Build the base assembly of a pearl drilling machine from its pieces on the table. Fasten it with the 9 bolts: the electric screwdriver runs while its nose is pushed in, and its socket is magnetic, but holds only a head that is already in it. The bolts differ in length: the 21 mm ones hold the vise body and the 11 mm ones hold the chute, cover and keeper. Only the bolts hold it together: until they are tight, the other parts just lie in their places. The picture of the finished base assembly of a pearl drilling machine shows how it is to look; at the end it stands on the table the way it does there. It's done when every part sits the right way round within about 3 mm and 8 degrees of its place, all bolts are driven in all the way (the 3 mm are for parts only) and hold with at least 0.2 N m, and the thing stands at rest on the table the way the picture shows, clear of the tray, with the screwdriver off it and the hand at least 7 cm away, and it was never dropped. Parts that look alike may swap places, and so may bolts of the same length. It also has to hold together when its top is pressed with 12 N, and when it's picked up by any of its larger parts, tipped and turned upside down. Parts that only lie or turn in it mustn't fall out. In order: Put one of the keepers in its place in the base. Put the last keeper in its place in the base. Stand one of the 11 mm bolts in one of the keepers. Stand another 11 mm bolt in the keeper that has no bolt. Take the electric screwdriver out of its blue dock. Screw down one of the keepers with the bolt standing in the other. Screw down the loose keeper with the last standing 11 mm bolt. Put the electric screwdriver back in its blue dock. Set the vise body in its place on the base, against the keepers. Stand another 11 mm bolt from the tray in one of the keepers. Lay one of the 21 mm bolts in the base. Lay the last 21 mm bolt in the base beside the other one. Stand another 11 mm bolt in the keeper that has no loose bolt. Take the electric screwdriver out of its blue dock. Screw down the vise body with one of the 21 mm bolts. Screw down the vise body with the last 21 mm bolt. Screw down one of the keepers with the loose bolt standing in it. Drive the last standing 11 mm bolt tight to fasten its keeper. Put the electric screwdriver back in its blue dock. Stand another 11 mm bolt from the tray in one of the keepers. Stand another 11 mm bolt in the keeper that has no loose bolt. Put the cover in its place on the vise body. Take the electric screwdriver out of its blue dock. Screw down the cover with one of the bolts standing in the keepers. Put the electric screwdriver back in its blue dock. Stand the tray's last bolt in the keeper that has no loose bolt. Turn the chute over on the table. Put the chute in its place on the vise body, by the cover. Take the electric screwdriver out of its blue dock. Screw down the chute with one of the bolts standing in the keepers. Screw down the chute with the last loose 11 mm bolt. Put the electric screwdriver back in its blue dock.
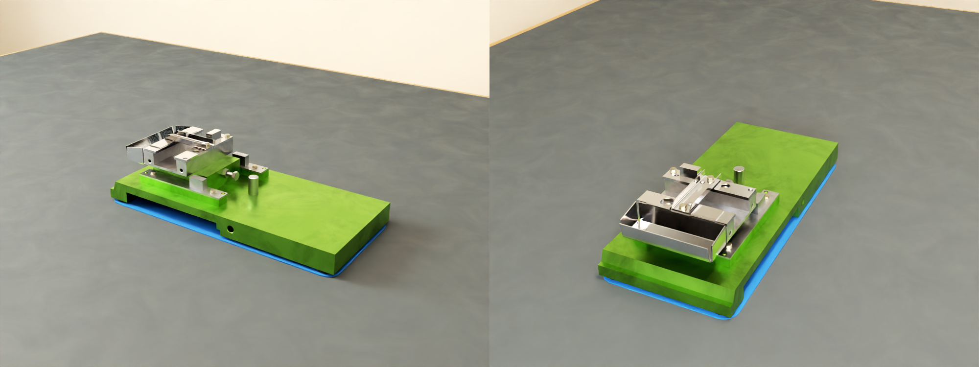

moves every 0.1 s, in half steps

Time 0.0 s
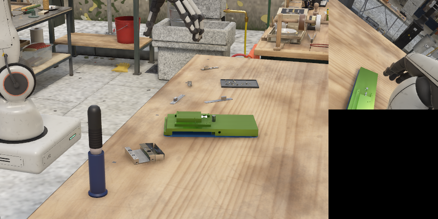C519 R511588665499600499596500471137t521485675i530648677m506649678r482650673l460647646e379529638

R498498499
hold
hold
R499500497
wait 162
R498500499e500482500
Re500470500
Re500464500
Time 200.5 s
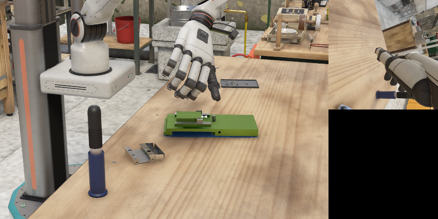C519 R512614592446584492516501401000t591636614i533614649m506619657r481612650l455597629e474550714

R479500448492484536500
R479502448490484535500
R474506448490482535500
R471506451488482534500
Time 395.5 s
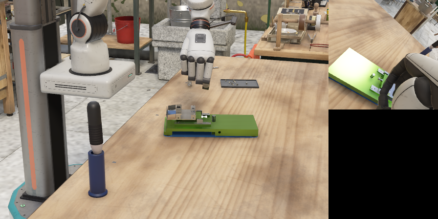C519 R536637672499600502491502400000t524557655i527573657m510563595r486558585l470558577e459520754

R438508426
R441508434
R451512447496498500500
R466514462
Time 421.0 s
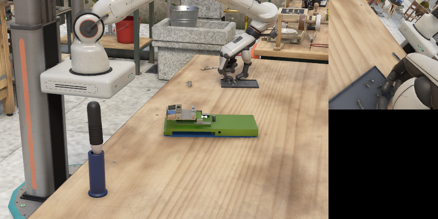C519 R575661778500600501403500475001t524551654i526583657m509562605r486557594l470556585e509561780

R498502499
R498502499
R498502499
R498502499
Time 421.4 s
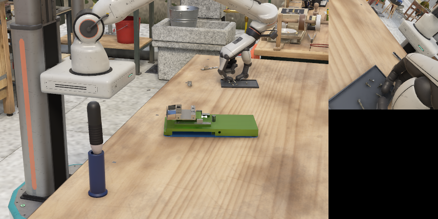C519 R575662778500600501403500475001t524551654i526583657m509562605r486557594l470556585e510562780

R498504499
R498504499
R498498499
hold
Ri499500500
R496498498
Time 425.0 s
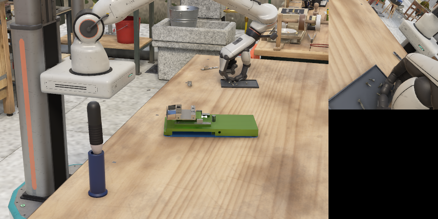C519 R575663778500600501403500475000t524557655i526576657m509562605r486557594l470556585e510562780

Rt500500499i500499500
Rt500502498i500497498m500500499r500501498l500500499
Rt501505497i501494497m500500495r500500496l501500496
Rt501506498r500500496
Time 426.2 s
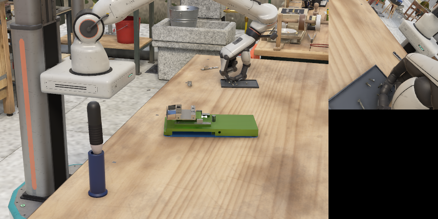C519 R575662778500600501403500475000t525558654i527574656m510562591r486558581l470558574e510562780

R498474499m500502498r499502498l500501498
R498472499m500502498l500501499
R496478498r500502499
Rr500502499
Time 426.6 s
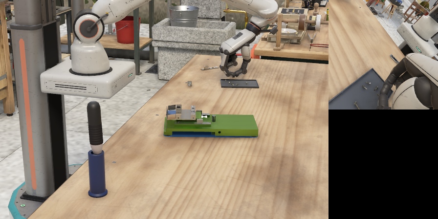C519 R575657778500600501403501475000t525558654i527574656m510564589r486560580l469560572e508560780

hold
hold
hold
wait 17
R500494496
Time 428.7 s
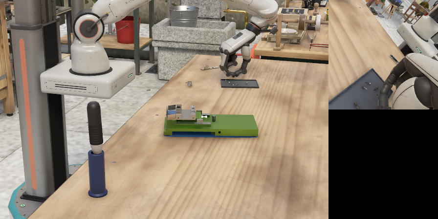C519 R575657778500600501403500475000t525558654i527574656m510564589r486561579l469560572e509560780

R505478478498498495500
R510462461496492490500
R515460454493482486500
R517472455488472486500
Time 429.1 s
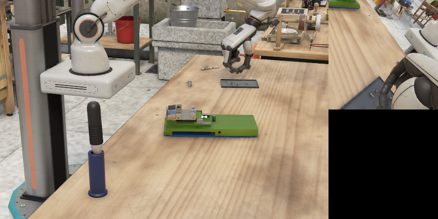C519 R578651769508600498406507466000t525558654i527574656m510564589r486561579l469560572e505554778

R514482456485468489500
R512484455484466491500
R510488454484464491500
R508490456486464492500
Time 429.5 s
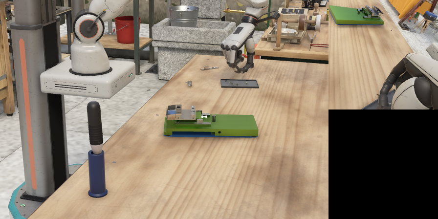C519 R582648760515598491417508444000t525558654i527574656m510564589r486561579l469560572e500547779

R509492458485464494500
R510492461484464496500
R510492461486464496500
R508492456488464497500
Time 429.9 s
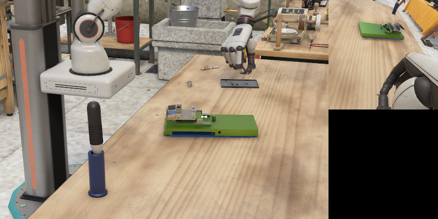C519 R585647750522597487439503421000t525558654i527574656m510564589r486561579l469560572e495541778

R507494453488464497500
R505496452488464497500
R505496452490464498500
R504494450490464498500
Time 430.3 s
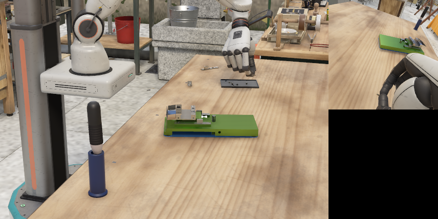C519 R587646740527595487463498407000t525558654i527574656m510564589r486561579l469560572e489535776

R503492447490464498500
R500492444492462499500
R498494438492462499500
R497494436494462498500
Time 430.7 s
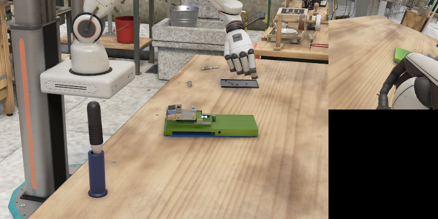C519 R588645728530595490491492401000t525558654i527574656m510564589r486561579l469560572e482530771

R497494434494462498500
R498494432494464500500
R498494428496464500500
R495490424496462498500
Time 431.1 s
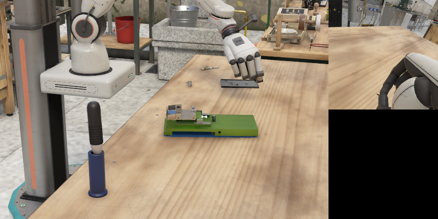C519 R588644713532595496519490402000t525558654i527574656m510564589r486561579l469560572e475526764

R491490424496462498500i501496498
R491490423496462498500
R492494421496462498500
R490494420496464498500
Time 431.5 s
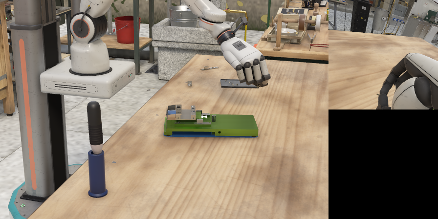C519 R587643697532595503547488412000t525558654i527574656m510564589r486561579l469560572e471525755

R487496417496464500500
R488496415496464500500
R485494427497468501500
R484490435497472501500
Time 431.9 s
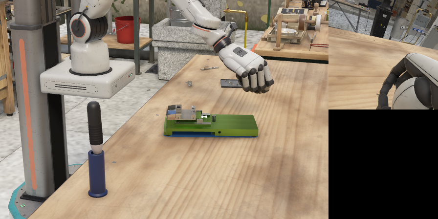C519 R583644681529595509568486428000t525558654i527574656m510564589r486561579l469560572e470527745

R483490438497472503500
R480494433496468505500
R476500429493464506500
R473500426493462506500
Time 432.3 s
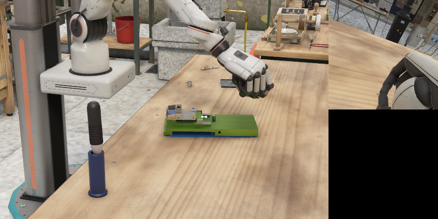C519 R578643667521597511585487448000t525558654i527574656m510564589r486561579l469560572e470531735

R472498427493464506500
R469500429492466508500
R466502431491466507500
R464502431490464509500
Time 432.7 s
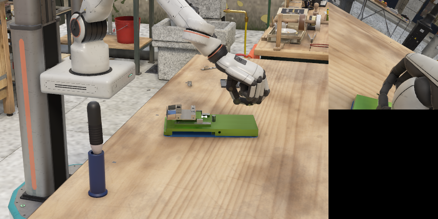C519 R571644652512599510596491474000t525558654i527574656m510564589r486561579l469560572e471539723

R463502428489466511500
R459502426486468512500
R456504429486472512500
R451504430489478511500
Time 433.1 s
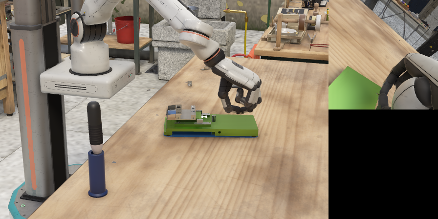C519 R561645635502600502600498498000t525558654i527574656m510564589r486561579l469560572e471549712

R456508440492488508500
R464510450495498502500
R479508467497504501500i500496498
R491502485
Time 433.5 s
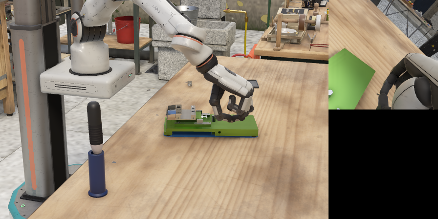C519 R554648625499600500600501500000t525558654i527573656m510564589r486561579l469560572e470556706

hold
hold
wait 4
R499498502
hold
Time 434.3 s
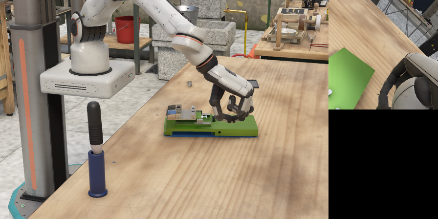C519 R554648625499600499600501500000t525558654i527573656m510564589r486561579l469560572e470556706

hold
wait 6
R498498506
R495502522
R489506541
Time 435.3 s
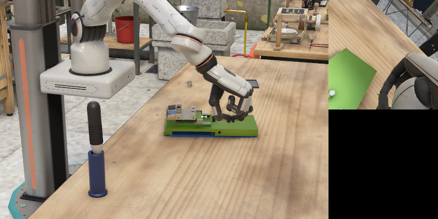C519 R553648628499600499600501500000t525558654i527573656m510564589r486561579l469560572e470554707

R487516547
R488522538
R491528527
R494524515
